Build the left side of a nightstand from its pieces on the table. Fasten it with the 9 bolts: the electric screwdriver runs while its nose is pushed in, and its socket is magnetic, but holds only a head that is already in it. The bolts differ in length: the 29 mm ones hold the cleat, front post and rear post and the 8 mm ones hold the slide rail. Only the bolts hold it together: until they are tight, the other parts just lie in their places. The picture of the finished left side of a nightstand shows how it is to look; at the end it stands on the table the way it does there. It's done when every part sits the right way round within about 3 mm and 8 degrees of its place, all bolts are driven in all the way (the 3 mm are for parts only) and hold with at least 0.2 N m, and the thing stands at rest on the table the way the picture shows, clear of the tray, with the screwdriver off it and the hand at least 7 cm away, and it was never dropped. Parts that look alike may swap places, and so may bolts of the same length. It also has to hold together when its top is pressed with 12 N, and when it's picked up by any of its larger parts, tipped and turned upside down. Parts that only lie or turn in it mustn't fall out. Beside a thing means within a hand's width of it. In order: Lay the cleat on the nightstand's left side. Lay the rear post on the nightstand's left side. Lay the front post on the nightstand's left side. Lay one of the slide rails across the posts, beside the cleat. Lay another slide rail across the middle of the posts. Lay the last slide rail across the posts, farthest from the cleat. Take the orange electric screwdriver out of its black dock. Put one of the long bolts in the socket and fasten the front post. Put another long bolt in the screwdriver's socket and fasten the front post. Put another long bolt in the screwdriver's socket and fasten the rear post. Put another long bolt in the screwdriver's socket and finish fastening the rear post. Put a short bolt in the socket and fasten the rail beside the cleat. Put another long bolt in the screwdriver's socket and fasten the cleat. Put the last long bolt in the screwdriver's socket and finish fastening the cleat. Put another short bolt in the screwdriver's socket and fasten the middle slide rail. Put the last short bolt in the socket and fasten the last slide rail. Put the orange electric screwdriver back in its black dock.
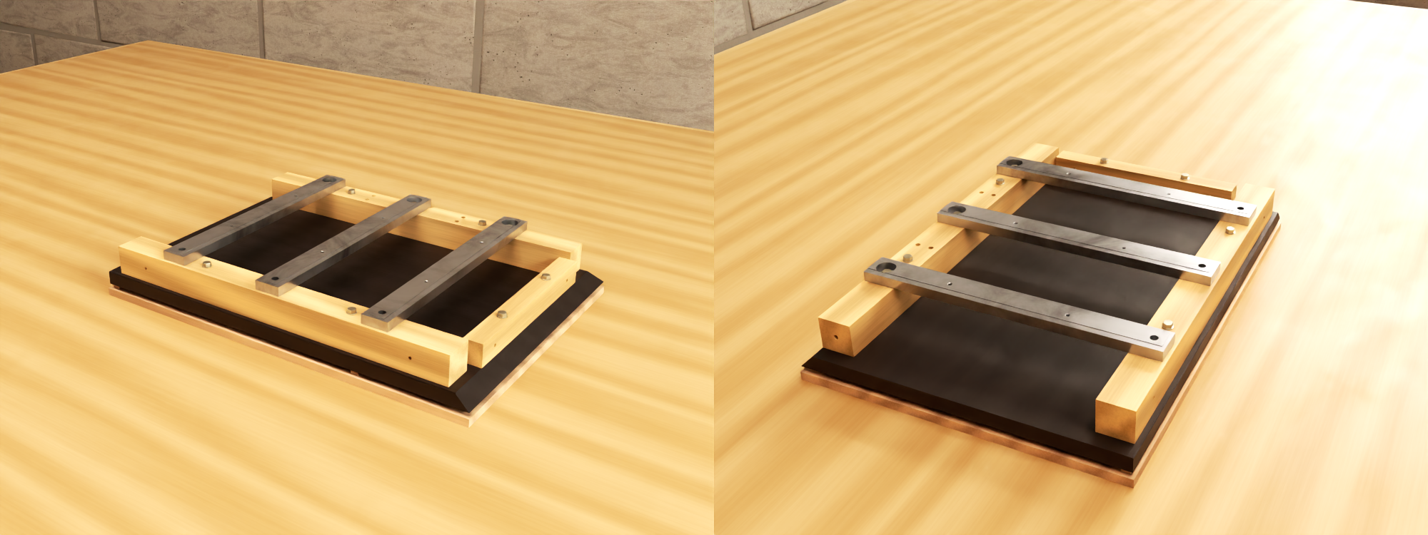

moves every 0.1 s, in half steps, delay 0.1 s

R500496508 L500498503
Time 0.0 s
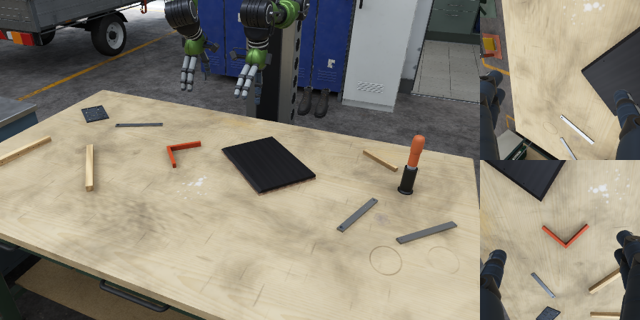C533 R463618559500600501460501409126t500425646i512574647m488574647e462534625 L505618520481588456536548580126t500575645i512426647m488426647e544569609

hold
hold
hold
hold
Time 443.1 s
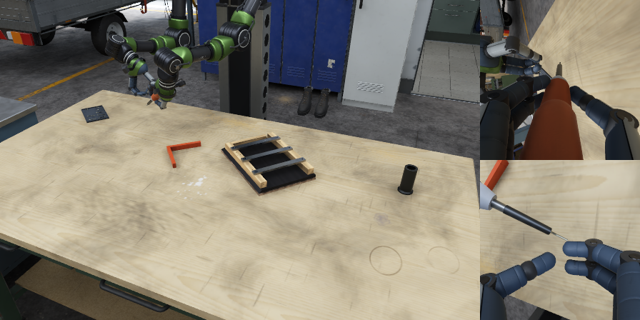C533 R399663632525590465409534524008t500487629i512512631m488512631e425628722 L416654606452556568531583454019t500517645i512481646m488481646e494605642

hold
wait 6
R499500501 L507496499499500499500
R492502503500506500500 L517494491496500496500
R480506506504512499500 L535490479490500493500
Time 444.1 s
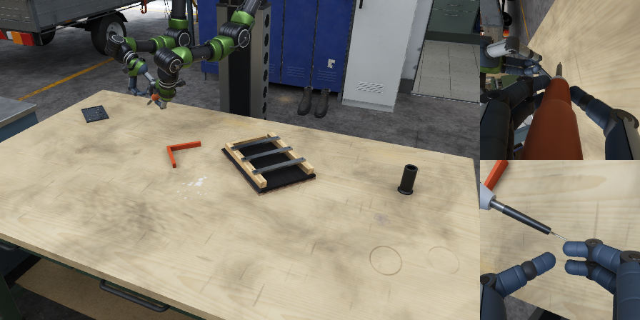C533 R399663632525590465409534525008t500487629i512512631m488512631e424628722 L416654606452556567532583454019t500517645i512481646m488481646e494605642

R466510509508522497500 L556484463484500490500
R452512512511530497500 L573480449479500487500
R441516514513538496500 L587476437474500483500
R436518516516542496500 L596474432472500480500
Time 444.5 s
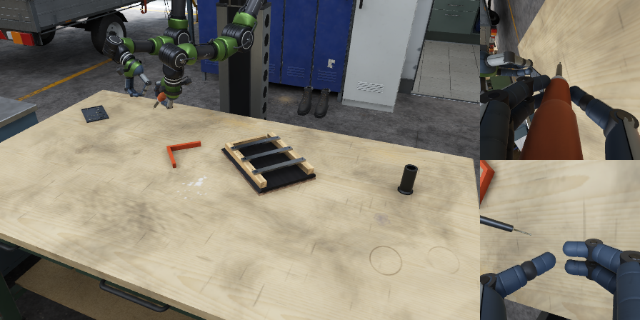C533 R392665634522592467415534539008t500487629i512512631m488512631e424628722 L426652598456566561537575445019t500517645i512481646m488481646e498607642

R432518517517544494500 L602472429470500479500
R429518517517544494500 L604472429470500479500
R429518517517544494500 L604472429470500479500
R429518517517544494500 L604472429470502479500
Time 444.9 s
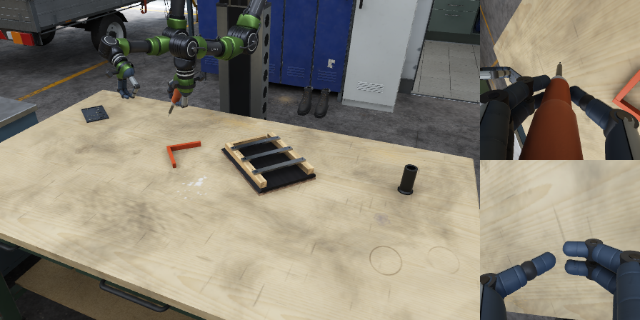C533 R380669636517594471428532562008t500487629i512512631m488512631e421628722 L442649586464579549545561434019t500517645i512481646m488481646e502609641

R431518516516544496500 L604472429470502479500
R431516516516544496500 L603472427469500477500
R429518517516544496500 L604472429469500477500
R429518517517544494500 L604470429469500477500
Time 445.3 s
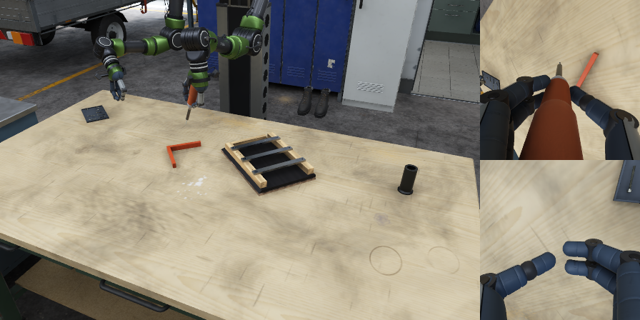C533 R369672639514596476446528580008t500487629i512512631m488512631e419627721 L459645574474590535551544426019t500517645i512481646m488481646e506610640

R428518516517544494500 L604470429470500479500
R427516517517544494500 L603472427469500480500
R427518517516544496500 L603472427469500480500
R427518517516544496500 L602474429470500479500
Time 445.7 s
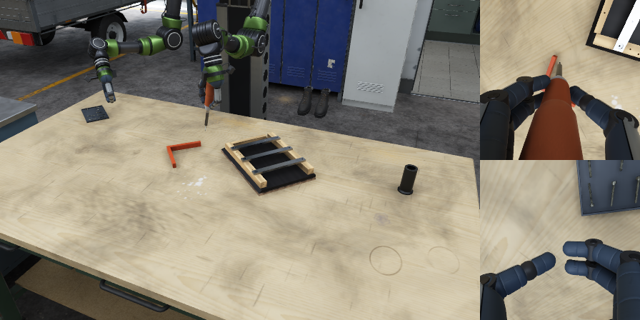C533 R357675641513597482468521592008t500487629i512512631m488512631e414626719 L475641562484597520555525420019t500517645i512480646m488481646e510611639

R429518517516544496500 L599474432470500479500
R429518517517544494500 L589484439473500482500
R428518516517544494500 L573498452479500485500
R429518514516542496500 L554514463483500489500
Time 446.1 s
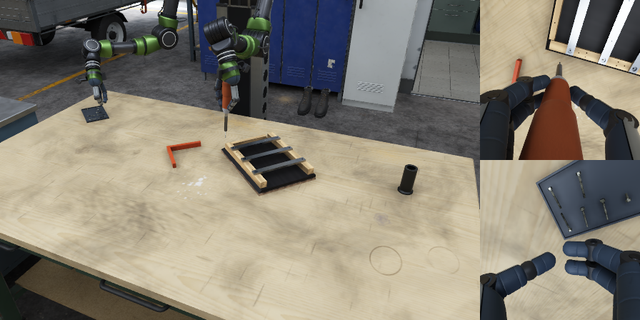C533 R345678644513598488492513599008t500487629i512512631m488512631e409624716 L490639552495600505556507418019t500517645i512480646m488481646e514611639

R434516513516540496500 L532528479
R442514513514536497500 L516532490
R458510511510528499500 L507530499
R472506509507518499500 L503520500
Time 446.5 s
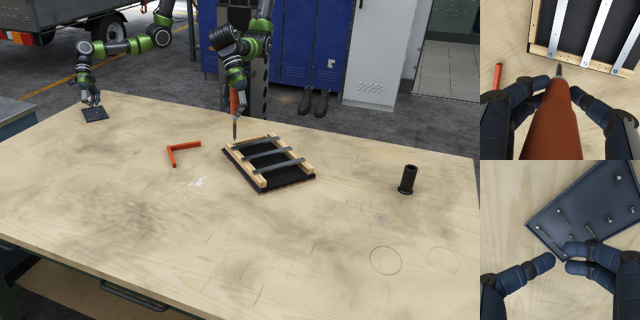C533 R335681646513599493513505599008t500487629i512512631m488512631e403622714 L494644549498600501556502417019t500517645i512480646m488481646e516613640

L501510501
L501502501
hold
hold
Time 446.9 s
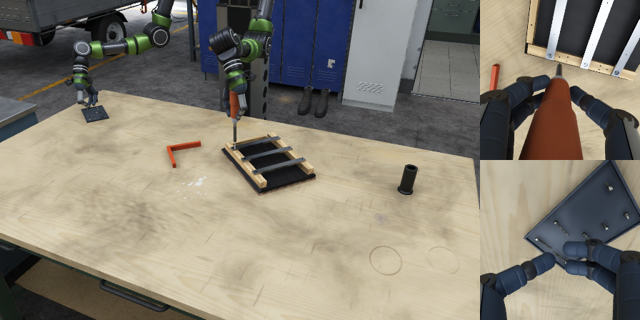C533 R333682646514599494517503599008t500487629i512512631m488512631e402621713 L494645549498600501556502417019t500517645i512480646m488481646e516613640

hold
hold
R501498501
hold
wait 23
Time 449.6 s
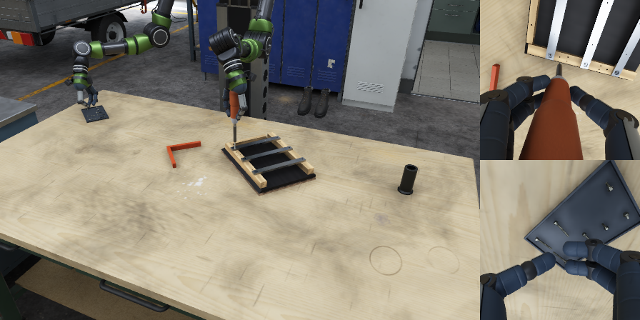C533 R333682646514599494517503599008t500487629i512512631m488512631e402621713 L494645549498600501556502417019t500517645i512480646m488481646e516613640

hold
hold
hold
hold
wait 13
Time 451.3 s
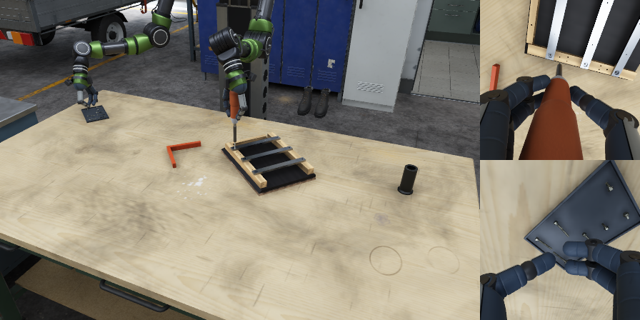C533 R333682646514599494517503599008t500487629i512512631m488512631e402621713 L494645549498600501556502417019t500517645i512480646m488481646e516613640

hold
hold
hold
hold
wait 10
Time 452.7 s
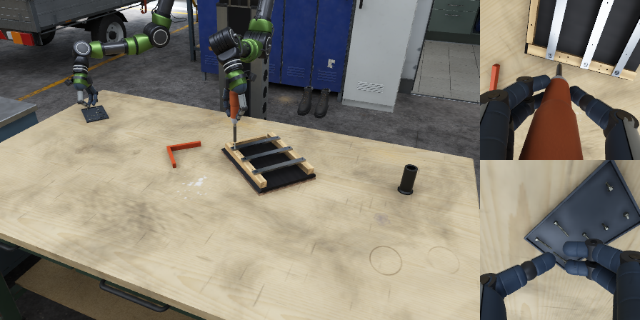C533 R333682646514599494517503599008t500487629i512512631m488512631e402621713 L494645549498600501556502417019t500517645i512480646m488481646e516613640

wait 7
L503498503
L506502506
L509504506
L510506507
L509508508
L509508508
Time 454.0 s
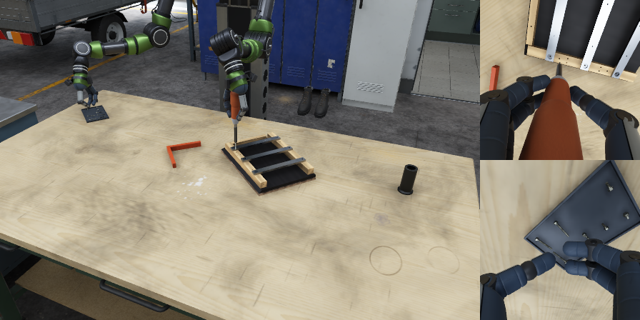C533 R333682646514599494517503599008t500487629i512512631m488512631e402621713 L495646549498600501556502417019t500517645i512480646m488481646e516614641

L507508507
L506508506
L503508503
L501508501
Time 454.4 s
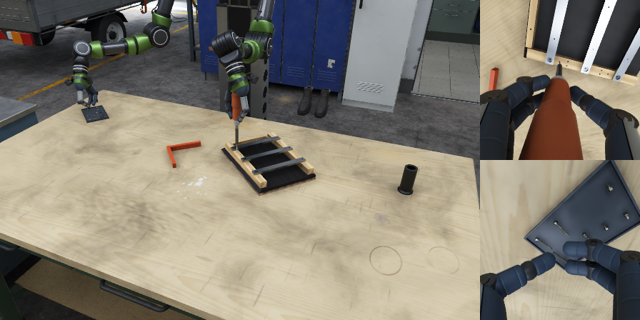C533 R333682646514599494517503599008t500487629i512512631m488512631e402621713 L496648550498600501556502417019t500517645i512480646m488481646e517615643

L501506501
L501504501
L500504500
hold
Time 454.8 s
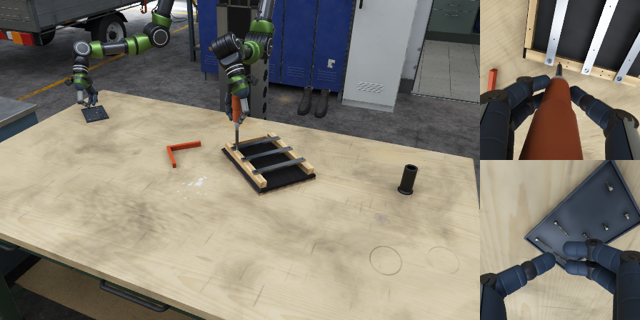C533 R333682646514599494517503599008t500487629i512512631m488512631e402621713 L496650550498600501556502417019t500517645i512480646m488481646e517615643

L500504500
L501508501
L501498501
hold
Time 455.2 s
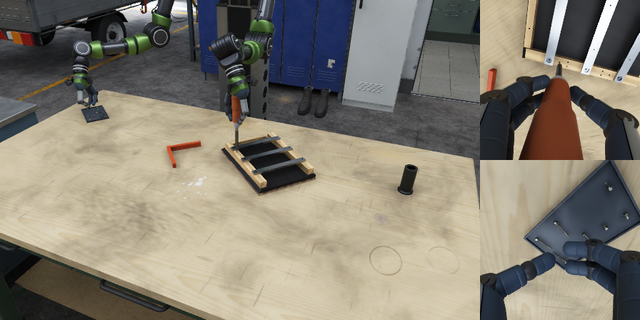C533 R333682646514599494517503599008t500487629i512512631m488512631e402621713 L495650550498600501556502417019t500517645i512480646m488481646e517614642

hold
hold
hold
L503498503
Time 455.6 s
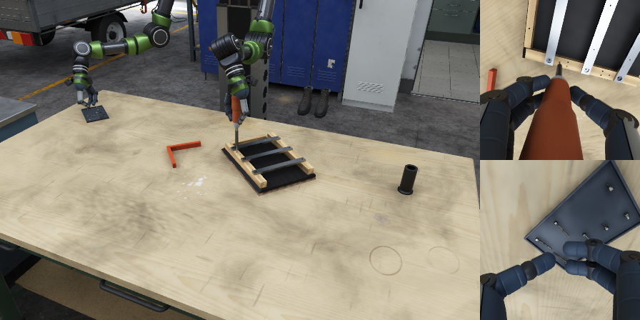C533 R333682646514599494517503599008t500487629i512512631m488512631e402621713 L495650550498600501556502417019t500517645i512480646m488481646e517614642

hold
hold
L501496501
L503492503
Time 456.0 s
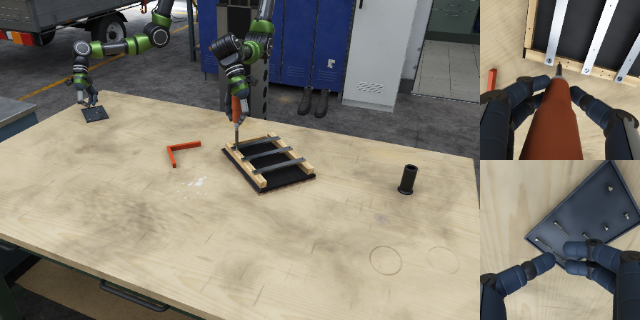C533 R333682646514599494517503599008t500487629i512512631m488512631e402621713 L495650550498600501556502417019t500517645i512480646m488481646e517615643

hold
hold
L500496503
L500500503
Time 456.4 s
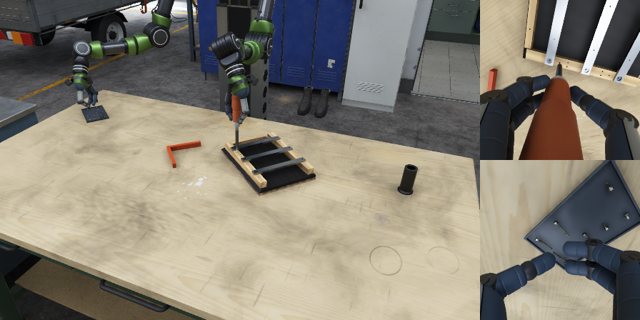C533 R333682646514599494517503599008t500487629i512512631m488512631e402621713 L496649550498600501556502417019t500517645i512480646m488481646e517615643

hold
L501502501
L501502501
L501504501
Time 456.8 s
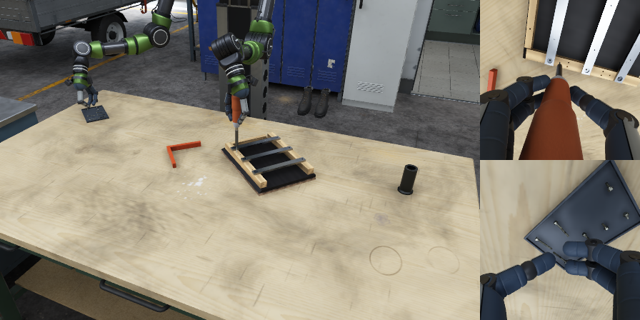C533 R333682646514599494517503599008t500487629i512512631m488512631e402621713 L495650550498600501556502417019t500517645i512480646m488481646e517615643

L501504501
L501506501
L501508501
L503510503
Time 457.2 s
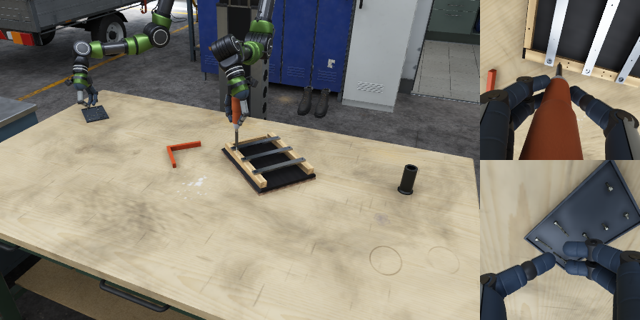C533 R333682646514599494517503599008t500487629i512512631m488512631e402621713 L495652550498600501556502417019t500517645i512480646m488481646e517615643

L503512503
L501512501
L501510501
L501508501
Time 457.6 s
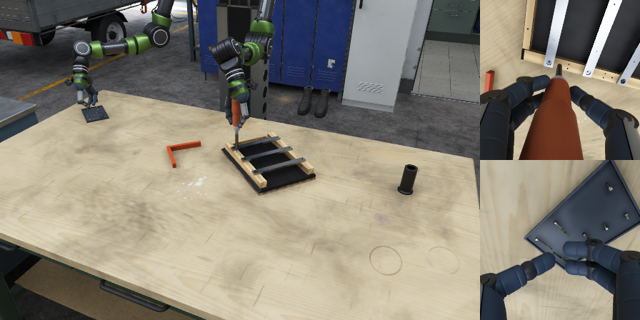C533 R333682646514599494517503599008t500487629i512512631m488512631e402621713 L495654550498600501556502417019t500517645i512480646m488481646e517615643

L503506503
L503506503
L501504501
L501504501
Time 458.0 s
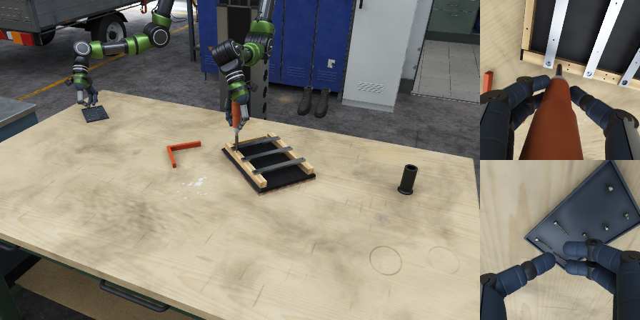C533 R333682646514599494517503599008t500487629i512512631m488512631e402621713 L495655550497600501556502417019t500517645i512480646m488481646e517615644

L501504501
L501504501
L501498501
hold
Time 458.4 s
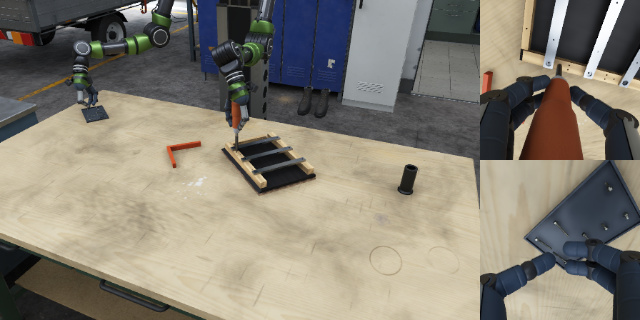C533 R333682646514599494517503599008t500487629i512512631m488512631e402621713 L495656550497600501556502417019t500517645i512480646m488481646e517615644

hold
hold
hold
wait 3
L504502501
